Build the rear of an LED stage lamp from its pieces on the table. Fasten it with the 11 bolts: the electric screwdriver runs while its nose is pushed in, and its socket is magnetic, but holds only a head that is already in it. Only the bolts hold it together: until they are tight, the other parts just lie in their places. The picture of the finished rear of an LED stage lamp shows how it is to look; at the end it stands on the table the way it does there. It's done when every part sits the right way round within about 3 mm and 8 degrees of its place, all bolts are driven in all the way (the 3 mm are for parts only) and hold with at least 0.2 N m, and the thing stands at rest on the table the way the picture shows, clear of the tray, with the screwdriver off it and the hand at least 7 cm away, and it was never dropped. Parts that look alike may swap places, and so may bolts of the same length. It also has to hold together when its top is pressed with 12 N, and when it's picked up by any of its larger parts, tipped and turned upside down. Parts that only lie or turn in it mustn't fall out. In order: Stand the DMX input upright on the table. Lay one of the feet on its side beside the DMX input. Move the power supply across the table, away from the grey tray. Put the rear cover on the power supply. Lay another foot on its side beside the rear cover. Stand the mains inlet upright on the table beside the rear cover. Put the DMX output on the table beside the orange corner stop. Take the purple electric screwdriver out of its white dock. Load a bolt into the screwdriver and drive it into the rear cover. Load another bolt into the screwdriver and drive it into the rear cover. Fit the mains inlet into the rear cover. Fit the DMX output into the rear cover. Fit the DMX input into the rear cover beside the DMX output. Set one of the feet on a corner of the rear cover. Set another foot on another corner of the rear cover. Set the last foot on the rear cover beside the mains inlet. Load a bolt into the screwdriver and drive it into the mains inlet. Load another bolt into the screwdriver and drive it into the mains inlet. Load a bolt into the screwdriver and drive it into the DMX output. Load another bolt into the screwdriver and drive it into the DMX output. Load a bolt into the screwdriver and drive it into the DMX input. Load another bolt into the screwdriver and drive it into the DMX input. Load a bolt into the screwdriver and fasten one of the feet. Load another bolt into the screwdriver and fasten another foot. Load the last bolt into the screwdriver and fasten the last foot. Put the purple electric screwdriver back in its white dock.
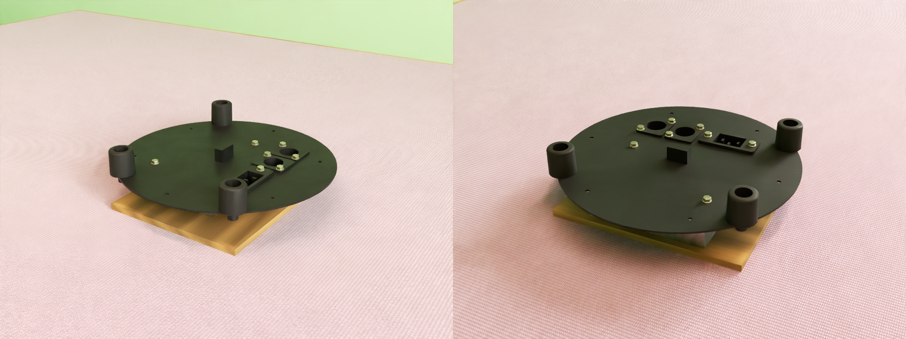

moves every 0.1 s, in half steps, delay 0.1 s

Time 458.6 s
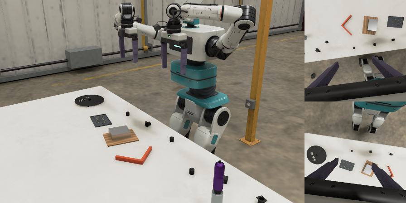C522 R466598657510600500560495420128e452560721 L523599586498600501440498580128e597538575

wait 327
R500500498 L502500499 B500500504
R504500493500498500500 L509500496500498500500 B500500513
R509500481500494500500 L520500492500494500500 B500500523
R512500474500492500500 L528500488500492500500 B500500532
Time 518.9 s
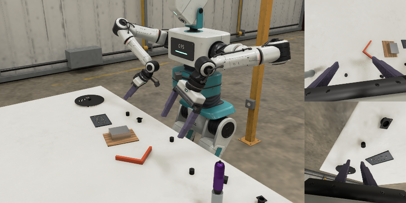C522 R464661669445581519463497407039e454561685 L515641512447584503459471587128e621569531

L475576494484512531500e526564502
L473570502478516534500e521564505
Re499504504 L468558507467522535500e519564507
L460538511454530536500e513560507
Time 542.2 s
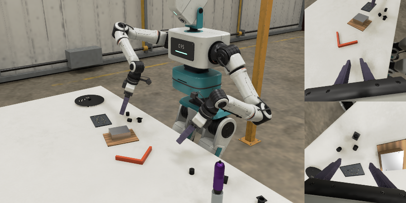C522 R460664631479598508502509400106e453569681 L529665539447580527540495591035e620642558

R494508394493466470500
R492510395492466471500
R493514406491470475500
R494522422490474481500
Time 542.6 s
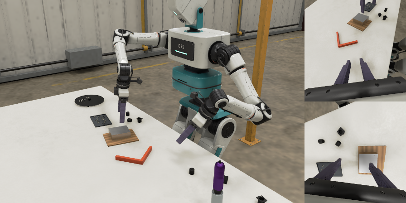C522 R456666606504600501530500405106e456578671 L529665539447581527540495591035e620642558

R496528448493482488500
R497528477495492495500 L500500500
R501522496
hold
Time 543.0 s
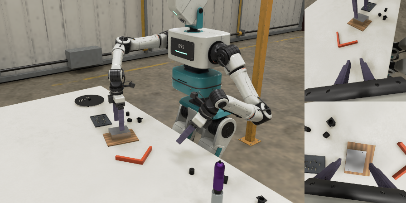C522 R455672600510599498538494408106e457585667 L529665539447580527540495591035e620642558

R500502500
hold
hold
hold
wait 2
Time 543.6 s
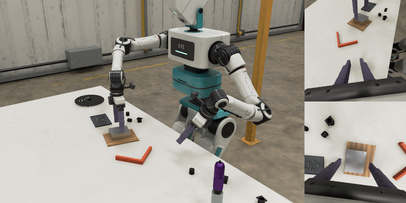C522 R455672600509600498537494407106e457585667 L529665539447580527540495591035e620642558

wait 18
R500510500
R498522500
R498530500
R500530498
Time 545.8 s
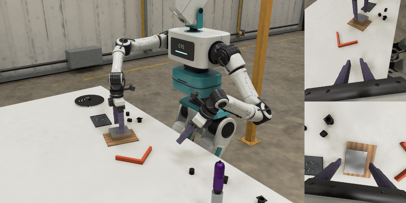C522 R455676600510600498538494407106e458587666 L529665539447580527540495591035e620642558

R500526500500500502500
R500524500
R500516500
hold
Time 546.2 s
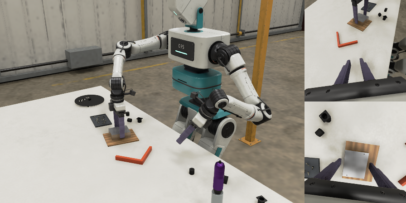C522 R455681600509600498538495408106e458590666 L529665539447580527540495591035e620642558

hold
R500500500500500500460
R498500500500500500460
R500500500500500500460
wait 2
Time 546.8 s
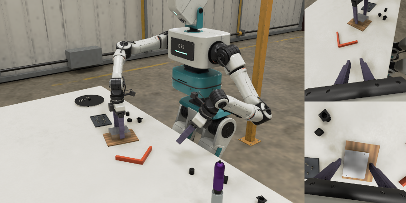C522 R455681600509600498538495408086e458590666 L529665539447580527540495591035e620642558

R498500500500500500460
R498500500500500500490
R498500500500500500490
R498500500500500500490
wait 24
R498492500
R498478500
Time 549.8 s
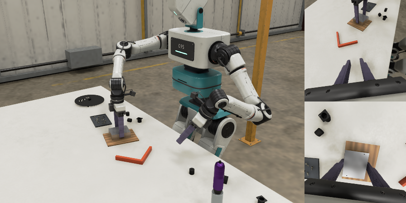C522 R455681600509600498538495408082e458590666 L529665539447580527540495591035e620642558

R508464500500508500500
R531454501500526500500
R554464505500546500500e497466503
R575482505498562500500
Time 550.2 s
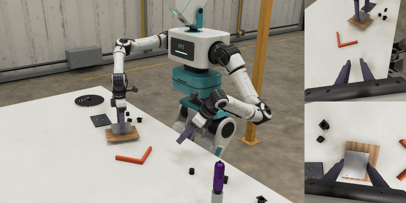C522 R462674600508600496518495402082e458584667 L529664539447580527540495591035e620641558

R588496509500570498500
R592498511500574498500e508482485
R592496511500574498500 Le499506498
R589496513500574498500e513484480
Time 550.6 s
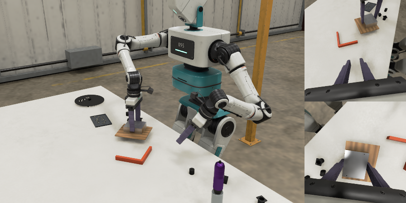C522 R486675601504600493457495410082e459581664 L529665539447580528540495591035e620641558

R586498512500574498500
R578498508500574500500
R564508509500560500500
R536520502500530500500
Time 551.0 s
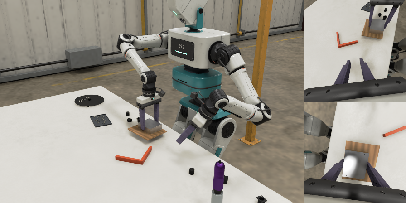C522 R501676601500600492422495438082e463579659 L529664539447580527540495591035e620642558

R516524502
R504520501
R498512500
R500506500
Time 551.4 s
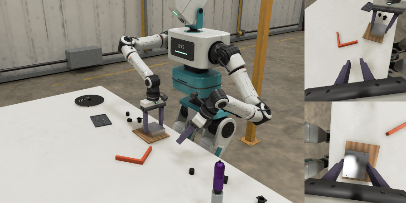C522 R503681601500600492420495441082e464582657 L529665539447580527540495591035e620642558

hold
hold
R500502500500500498522
hold
hold
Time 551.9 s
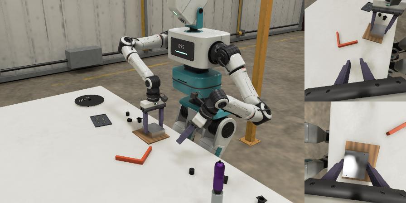C522 R503681601500600491420495441082e464582657 L529664539447580527540495591035e620642558

hold
hold
hold
hold
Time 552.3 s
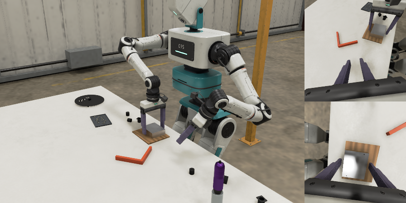C522 R503682601500600492420495441104e464583657 L529665539447580527540495591035e620642558

hold
hold
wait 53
R500490500
R500474500
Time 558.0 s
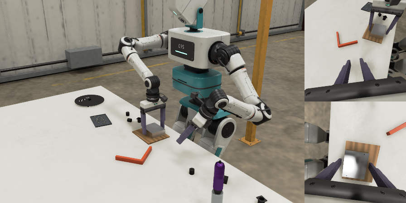C522 R503681601501600492420496441104e464582657 L529665539447580527540495591035e620642558

R492460506500502500460
R481456520500504500460
R466466541500510500460
R446484561502518500460
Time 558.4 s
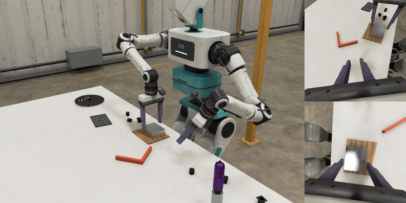C522 R497672607500600491416495446064e460576664 L529665539447580528540495591035e620642558

R433498573502520500464e466480576
R431502576500520500500
R431502576502522500500
R429500574501522502500
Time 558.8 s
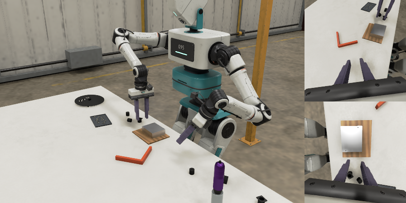C522 R482672623498600492408495460032e452573683 L529664539447580528540495591035e619643558

R429500574501520502500
R431500574502520500500e488492584
R431500574502520500500
R431500576501522502500
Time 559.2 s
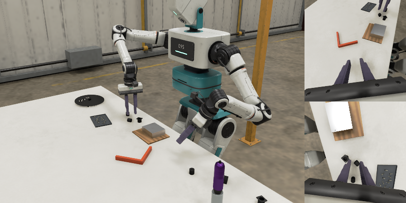C522 R468672637496600492404494473032e450572702 L529664539447580527540495591035e620642558

R431500576501522502500
R430498572501520502500
R430500572502520500500e514518579
R431500574502522500500 Le499502498
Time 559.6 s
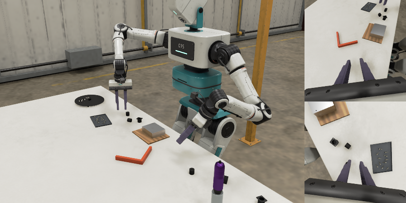C522 R452672653494600493401494489032e452574721 L529665539447580528540495591035e620642558

R433500575501522502500e518514570
R431498574500520502500e521524569
R433502577501520502500 Le500502500
R433502575501522502500
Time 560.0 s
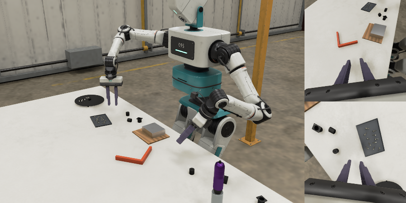C522 R435672671492600495401493508032e456578736 L529665539447580528540495591035e620641558

R433502573501522502500
R432500572500520502500
R431502574500520502500
R430500572501522502500e509500514
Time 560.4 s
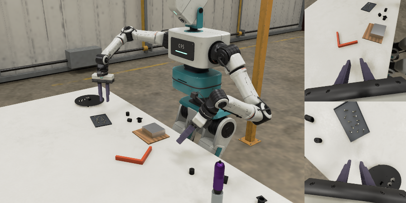C522 R419672687491600496403492524032e461581744 L529664539447580527540495591035e620642558

R430500572501522502500
R429498574500520502500
R433498577500520502500
R435498575501522502500
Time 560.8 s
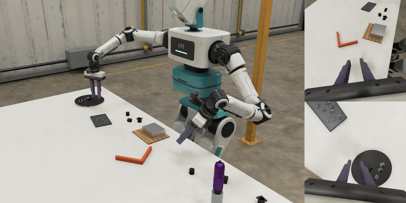C522 R403672704490599497409492540032e461581746 L529665539447580527540495591035e620642558

R441502568501520502500
R449510558501516502500
R464518541501510502500
R482524516
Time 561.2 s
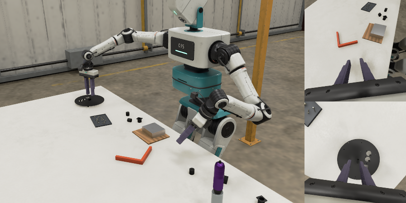C522 R393675714489599499413491549032e459584742 L529665539447580527540495591035e620642558

R495520503
R500508500500500502500
R500502500
hold
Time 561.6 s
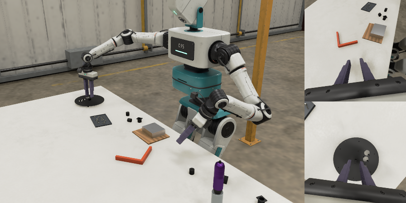C522 R393677714488599498413490549032e459585742 L529665539447580527540495591035e620642558

hold
hold
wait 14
R500508500e497496493
R500520500 Le499504498
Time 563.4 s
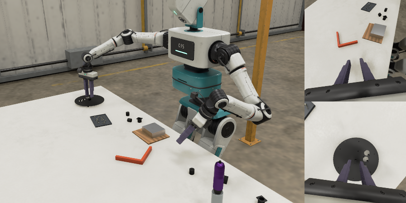C522 R393677714488599499413490549032e459585741 L529664539447580528540495591035e620640559

R500530502e494508490
R499532504 Le499510494
R496518501
hold
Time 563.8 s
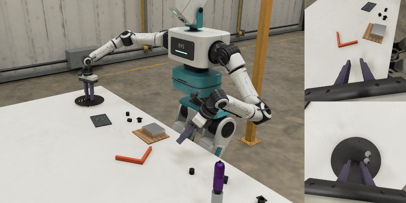C522 R393683715488599499413490549032e458587740 L529665539447580528540495591035e620642558

hold
R500500498500500500468
hold
R500500500
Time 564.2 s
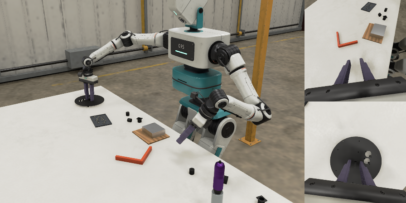C522 R393683714488599498413490549032e458587740 L529665539447580527540495591035e620642558

hold
hold
hold
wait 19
R500488500
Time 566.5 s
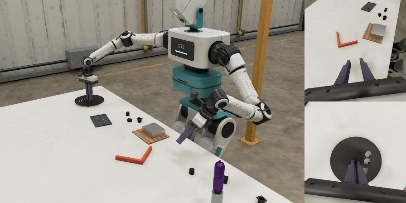C522 R393683714488599498413490549008e458587740 L529665539447580527540495591035e620642558

R500472500
R510460484500496502500
R530460462500490500500
R546470443500486498500e509476514
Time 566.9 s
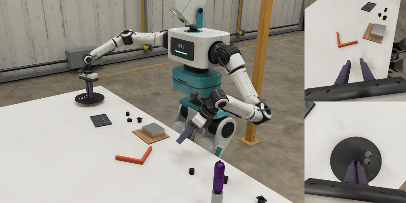C522 R397676709488599498411490545008e460584743 L529664539447580527540495591035e620642558

R559482432500482498500 Le500500500
R565490425500478498500e505488505
R567494423500478498500
R567490423499480498500
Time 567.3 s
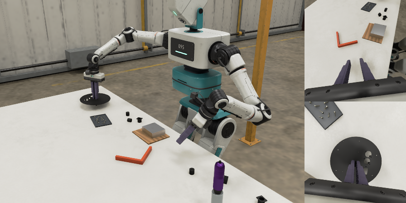C522 R410674695489599497406490531008e461581745 L529665539447580528540495591035e619643558

R571492426499480498500
R569494424499478498500
R568494422500478498500e482488471
R568494422500480498500 Le501496502
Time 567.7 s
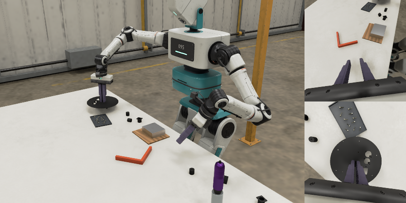C522 R428673676490599496401491514008e459580741 L529664539447581527540495591035e620641558

R567492423499480498500e481488459
R567492423499478498500
R566488419499478498500
R568492422500478498500
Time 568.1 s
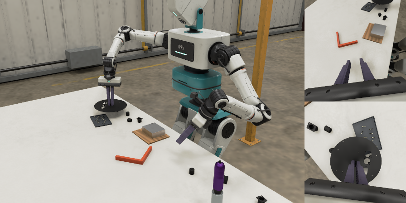C522 R442672662492600494400492499008e454578731 L529664539447580527540495591035e619643557

R566492421500480498500
R566490421499480498500
R565492423499478498500e485492425
R565492425498478500500
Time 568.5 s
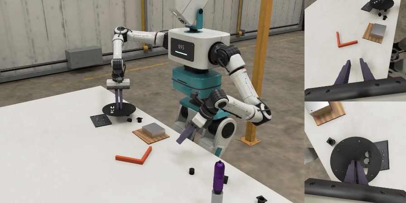C522 R459670643494600493402493481008e450576715 L529664539447581527540495591035e620642558

R565492423498480500500
R567494423500480498500
R568494420500478498500e505498409
R568494420499478498500
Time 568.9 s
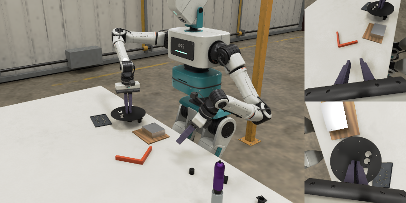C522 R474670626497600493406494465008e450576695 L529665539447580528540495591035e620642558

R565492423498480500500
R565492425498480500500
R565494425498478500500
R563494425498478500500
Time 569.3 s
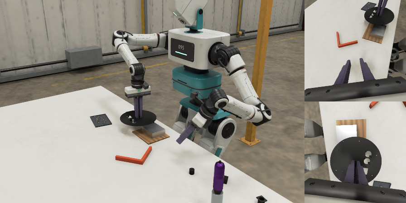C522 R487669612498600492412494452008e454578676 L529664539447581527540495591035e619643557

R563496425499480498500
R554502439499484498500e534508434
R536512459498488500500 Le501494504
R518518477
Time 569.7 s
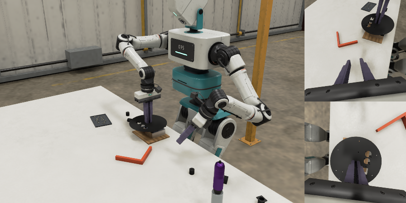C522 R499670598500600491420495441008e461580661 L529664539447580527540495591035e619642558

R506520491
R500514500
hold
R500498500
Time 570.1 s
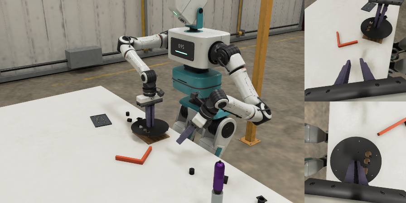C522 R499673598500600491419495441008e462582660 L529665539447580527540495591035e620642558

hold
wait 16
R500506502500498500500
R500514502
R500514502
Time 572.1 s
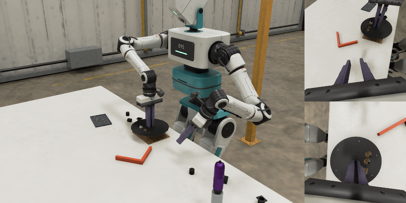C522 R499675598500600491420495440008e462583660 L529665539447580527540495591035e620642558

R501510502
R500504502500500502500
R500500500
hold
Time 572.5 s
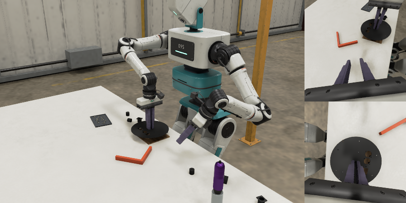C522 R499677598500600491420494440008e462584659 L529665539447580527540495591035e620642558

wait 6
R500500500500500500522
hold
hold
hold
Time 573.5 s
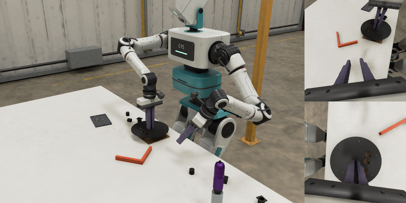C522 R499677598500600491420494440019e462584659 L529665539447580527540495591035e620642558

hold
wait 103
L500500500500500500503
L507504487
L517508471501504504500
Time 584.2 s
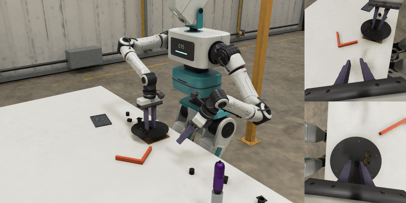C522 R499677598500600491420494440030e462584659 L530665538447580527540495591035e620642558

L526514451504508507500
L534520434506508508500
L538522427504508509500
L538520427504510511500
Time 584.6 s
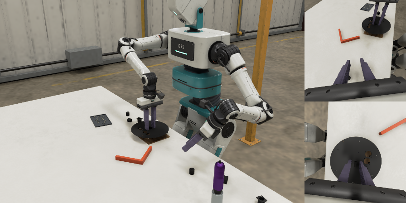C522 R499677598500600491420494440030e462584659 L537669525444576534547495588038e621639555

L537520433504510511500
L531524439504508509500
L520530458503504505500e497480477
L507534477
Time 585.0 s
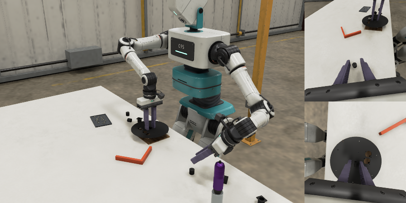C522 R499677598500600491420494440030e462584659 L543674512441570541553495585038e619635549

L500534492498500500500
L496528499
L498518501
hold
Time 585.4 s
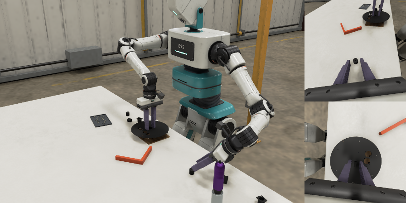C522 R499677598500600491420494440030e462584659 L543680511441570540553496585038e618636550

hold
hold
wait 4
L498506501
L493516504
